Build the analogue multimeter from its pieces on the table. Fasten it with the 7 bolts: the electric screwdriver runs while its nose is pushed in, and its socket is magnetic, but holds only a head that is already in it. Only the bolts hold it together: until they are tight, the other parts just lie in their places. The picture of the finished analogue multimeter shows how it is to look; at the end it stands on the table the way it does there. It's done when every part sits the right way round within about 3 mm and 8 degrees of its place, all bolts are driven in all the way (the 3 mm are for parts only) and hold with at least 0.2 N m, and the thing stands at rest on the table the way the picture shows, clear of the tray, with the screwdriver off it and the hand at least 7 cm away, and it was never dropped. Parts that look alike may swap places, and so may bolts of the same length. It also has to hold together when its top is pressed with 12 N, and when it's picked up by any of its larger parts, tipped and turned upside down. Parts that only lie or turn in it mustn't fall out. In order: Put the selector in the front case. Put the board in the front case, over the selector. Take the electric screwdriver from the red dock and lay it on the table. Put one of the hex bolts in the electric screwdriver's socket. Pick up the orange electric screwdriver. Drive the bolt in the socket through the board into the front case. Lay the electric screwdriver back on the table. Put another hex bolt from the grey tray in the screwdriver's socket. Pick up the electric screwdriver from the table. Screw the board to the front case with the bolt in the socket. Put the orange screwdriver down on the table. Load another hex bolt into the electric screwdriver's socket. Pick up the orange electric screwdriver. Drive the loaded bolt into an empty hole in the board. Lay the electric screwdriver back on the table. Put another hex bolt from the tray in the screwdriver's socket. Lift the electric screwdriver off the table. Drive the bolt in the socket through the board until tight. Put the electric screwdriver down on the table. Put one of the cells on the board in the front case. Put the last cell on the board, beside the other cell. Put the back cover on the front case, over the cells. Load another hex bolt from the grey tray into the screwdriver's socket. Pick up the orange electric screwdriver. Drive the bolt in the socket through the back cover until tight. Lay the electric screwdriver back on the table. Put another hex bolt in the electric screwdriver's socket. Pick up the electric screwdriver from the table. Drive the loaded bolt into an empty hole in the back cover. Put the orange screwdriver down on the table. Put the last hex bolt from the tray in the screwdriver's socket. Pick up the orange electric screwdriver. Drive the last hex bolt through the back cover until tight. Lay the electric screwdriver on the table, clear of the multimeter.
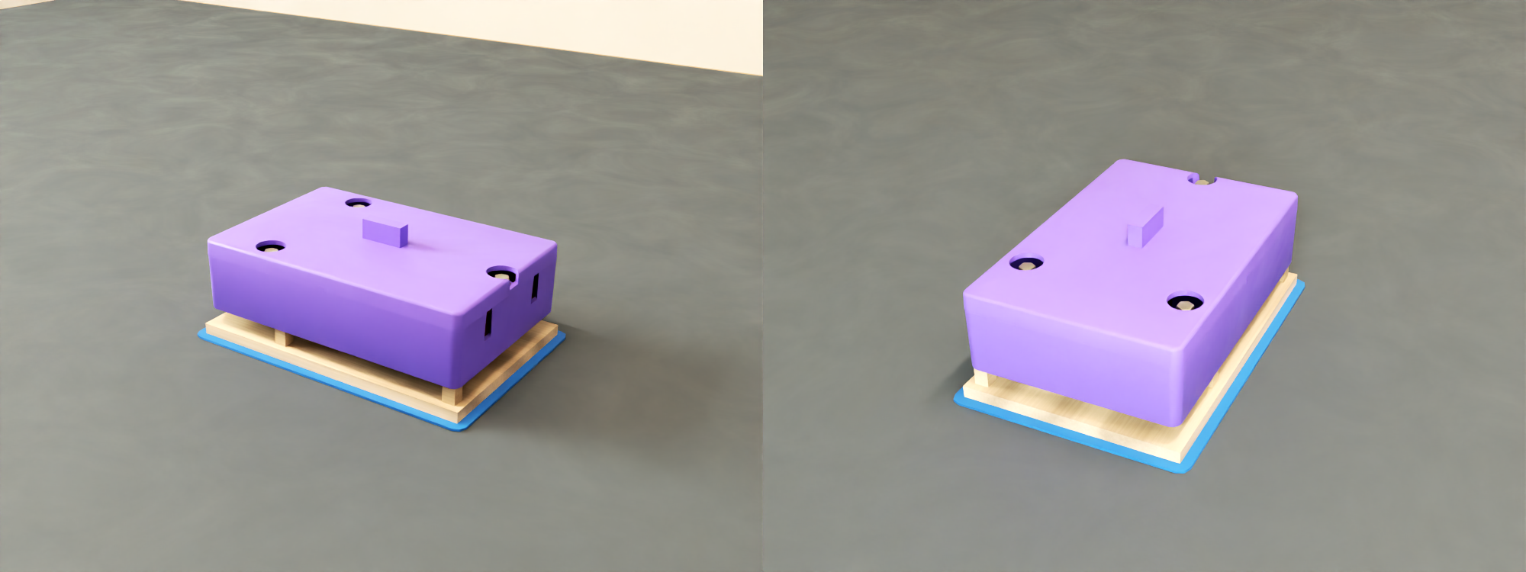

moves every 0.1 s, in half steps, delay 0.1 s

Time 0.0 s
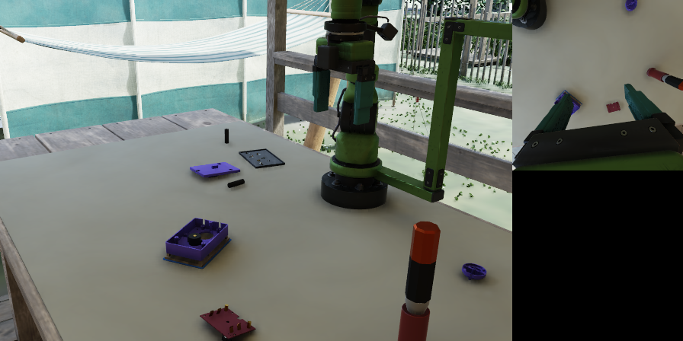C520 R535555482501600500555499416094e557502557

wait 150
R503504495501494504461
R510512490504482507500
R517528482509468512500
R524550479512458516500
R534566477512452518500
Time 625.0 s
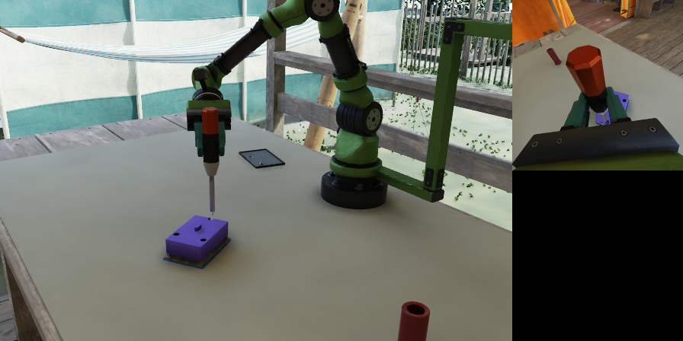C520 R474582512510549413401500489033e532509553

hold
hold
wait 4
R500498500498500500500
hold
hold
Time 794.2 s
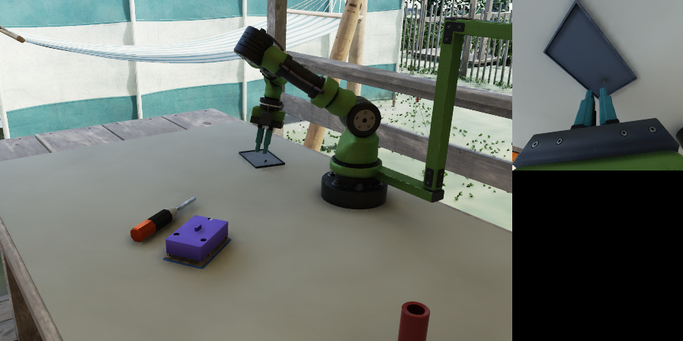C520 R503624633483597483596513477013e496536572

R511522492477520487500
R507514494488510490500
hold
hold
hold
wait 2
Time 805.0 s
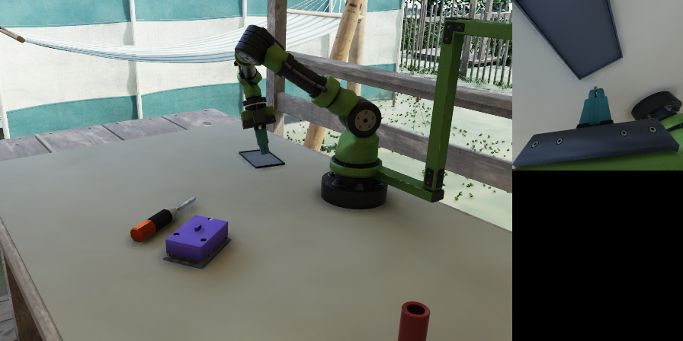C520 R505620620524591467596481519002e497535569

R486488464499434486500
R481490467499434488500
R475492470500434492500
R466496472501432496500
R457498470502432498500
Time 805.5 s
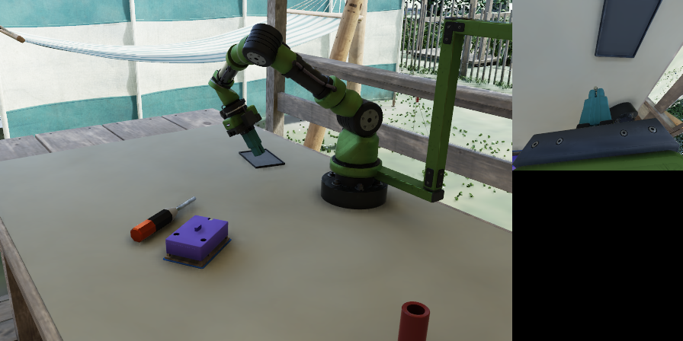C520 R500617610548587490565472571002e501533554

R453498469502434500500
R446502466503434504500
R441508463503432505500e535490454
R440510455504432507500
R440508447504434509500
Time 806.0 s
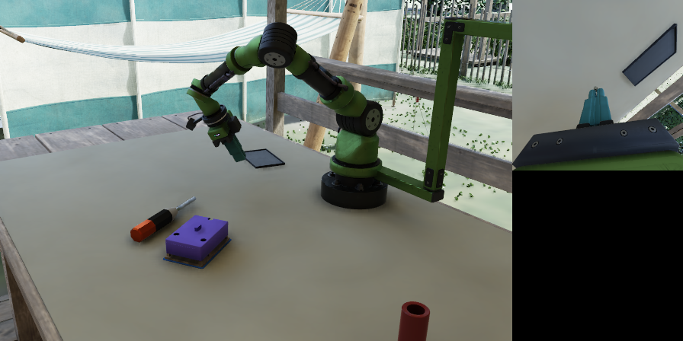C520 R486618601543587523511470595002e509532539

R440510439504434511500
R441516435502434512500
R444518428502434512500
R451516420503434514500
R456514419503436514500
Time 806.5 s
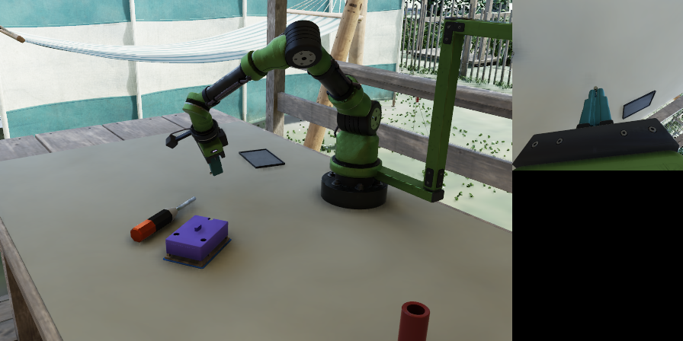C520 R471621583512589544457465583002e521530528

R463516422501442512500
R471520430500450510500
R480524445500462510500
R486520464499474506500
R493510485
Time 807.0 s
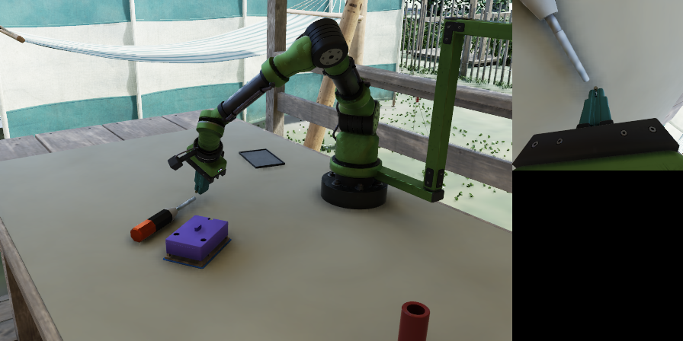C520 R463626565482588544428458555002e532528521

hold
R500500500500500500500
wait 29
R500500498
R498500492502498500500
R500500490
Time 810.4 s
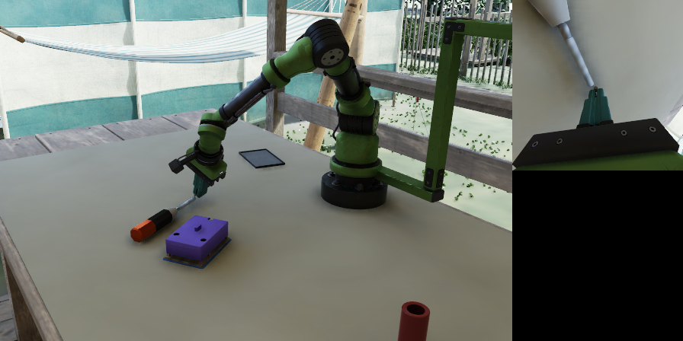C520 R462627564480588543427457553002e532528521

hold
R501500496
R499502494
hold
R499502496504498499500
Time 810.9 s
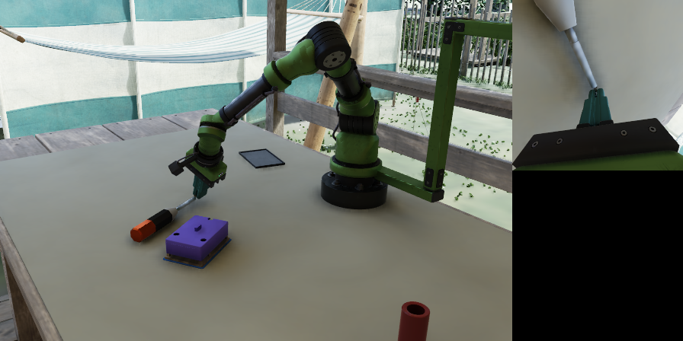C520 R462627562480588544426457552002e533529520

R499502496506498499500
R499502496505500497500
R499502496505500497500
R500502498505500497500
R500502498505500497500
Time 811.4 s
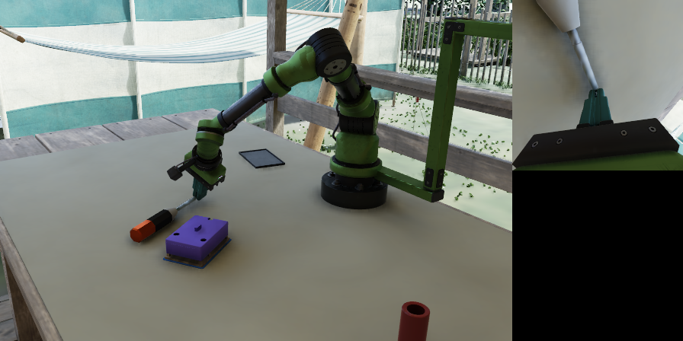C520 R462628562482586548425456550002e533532517

R500502498505500497500
R500500498509500496500
R499498496515498493500e499522484
R499496496520498490500
R497496496520500490500
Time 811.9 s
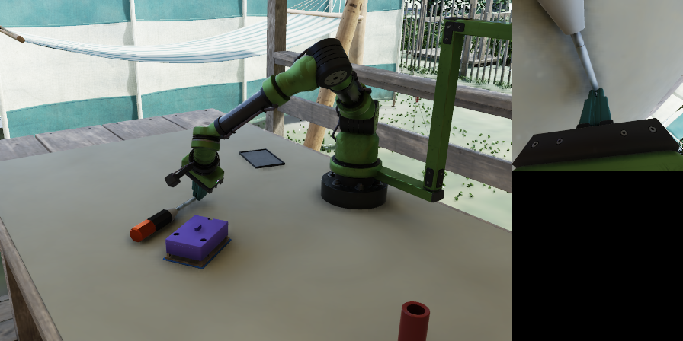C520 R462628562486581557423455545002e533537514

R497496496515500493500
R498498500507500496490
hold
R500500500
R500500500498500500504
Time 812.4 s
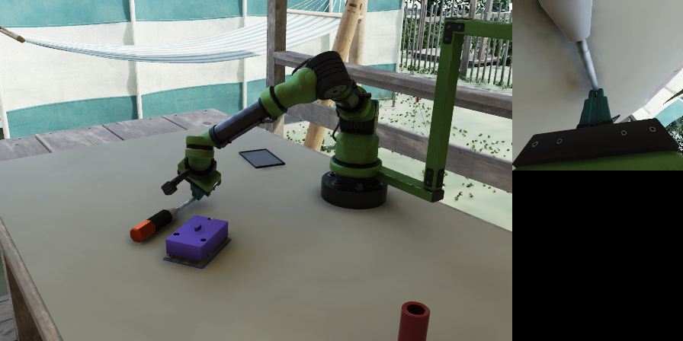C520 R462627561490576564421455541002e532542510

hold
hold
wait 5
R500500498497500495507
R500500498492500481500
R500498498486498470500
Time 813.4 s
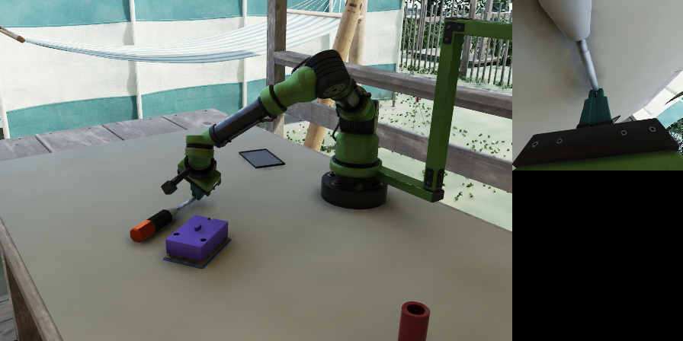C520 R462627561491577563420456542002e531541511

R498498498483498467490
R496498499483500469500
R496500499483500469500
R498500498483500469507
R498500498483500469500
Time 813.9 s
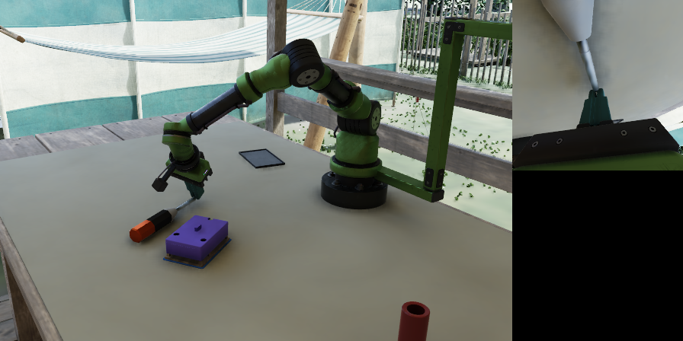C520 R461627561514584552412487546002e519538522

R498500498483500469500
R498500498483500469490
R498502498483500469500
R498502498483500469500
R497502496483500469507
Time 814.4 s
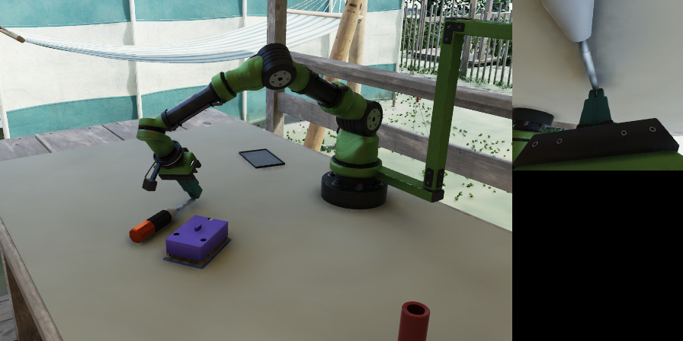C520 R461627561542583537414524544002e504544533

R497502496483500469500
R498502498483500469500
R498502500485500468490
R500502500485500468500
R500502500485500466500
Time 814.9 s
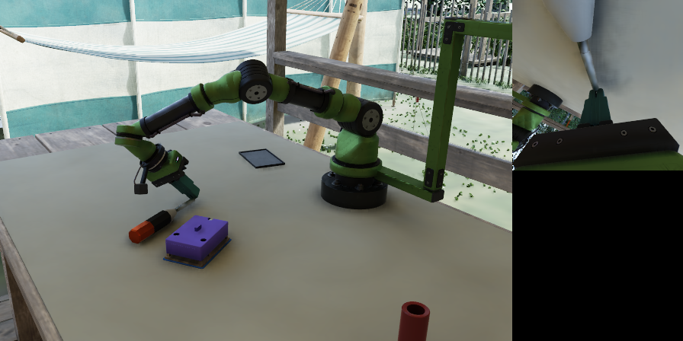C520 R460627560563573526424552539002e495553542

R500502500486500474500
R500502498493502487500
R500500498497502496507
hold
hold
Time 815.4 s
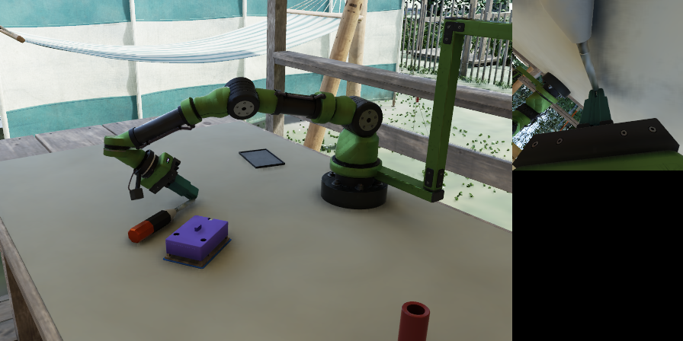C520 R460627560575563520435568534002e489562549

hold
hold
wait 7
R500502498504500507500
R500502498509500514514
R500500498510500520507
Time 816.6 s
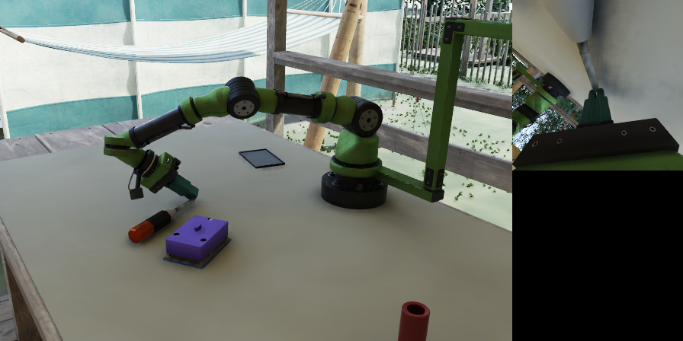C520 R460627560574564520433566534002e490561548

R500500498510500520516
R500500498507500515500
hold
hold
hold
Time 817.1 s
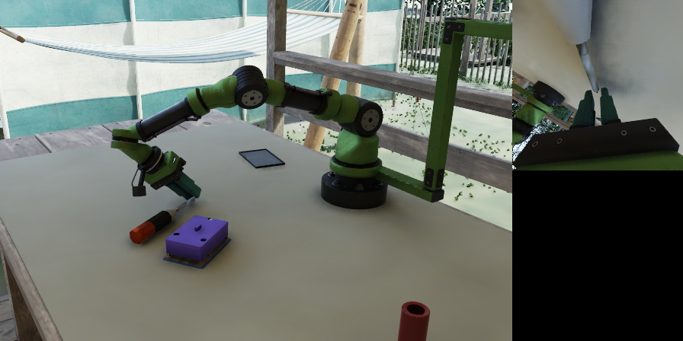C520 R460627560565572525425554538018e494555543

hold
hold
hold
hold
hold
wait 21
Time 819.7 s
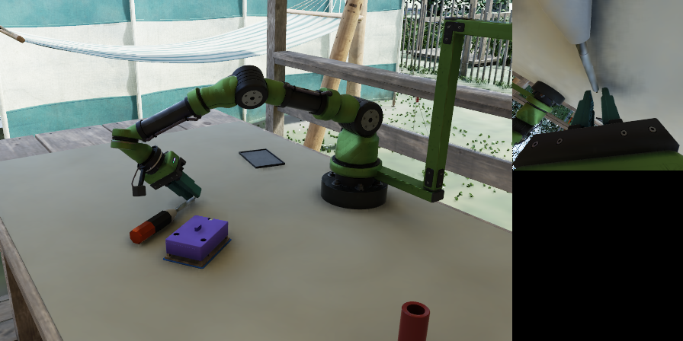C520 R460627560565572525425554538018e494555543

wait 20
R498496498
R491488496
R484478493
R481472488503500504500
R477472476506500509532
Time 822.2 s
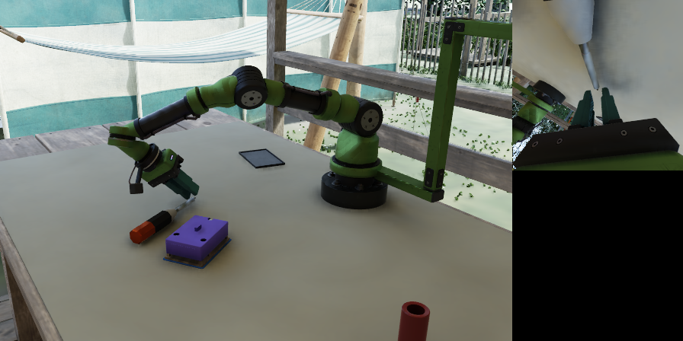C520 R458625559565572525425554538018e493555544

R472476455512498520500
R468480435519498531500
R465486422520500537500
R466492417518500539500
R470500416516500539500
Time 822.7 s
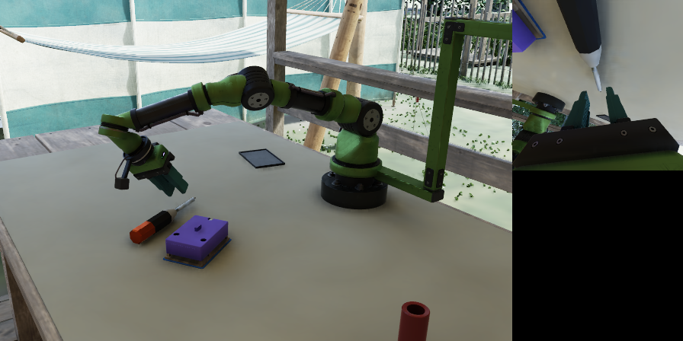C520 R450619546549580535416532543040e497554536

R475504421512500538500
R481510437509500531500
R486510454505500522500
R493508477
hold
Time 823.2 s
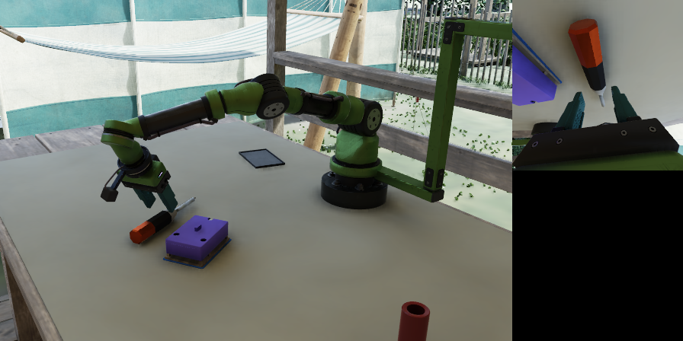C520 R444620528524586544411501545050e504556525

hold
hold
hold
hold
hold
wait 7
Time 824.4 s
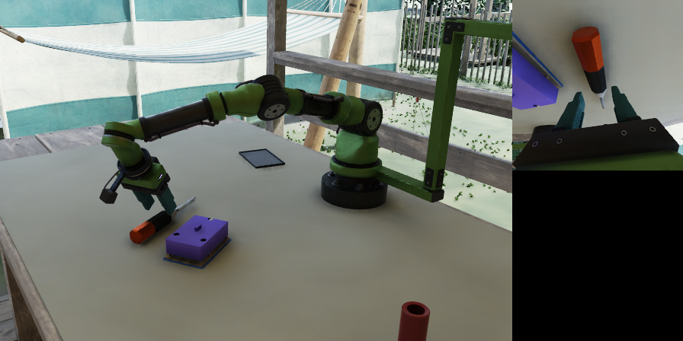C520 R444620527523587544411501545050e504556525

hold
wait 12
R498504500
R498516500
R498526500
R498530500
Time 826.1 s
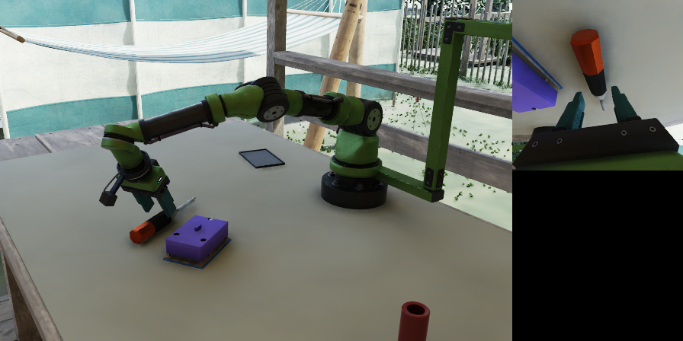C520 R444623527523587544411501545050e504557525

R498532500
R500530500
R500524502
R500514500
hold
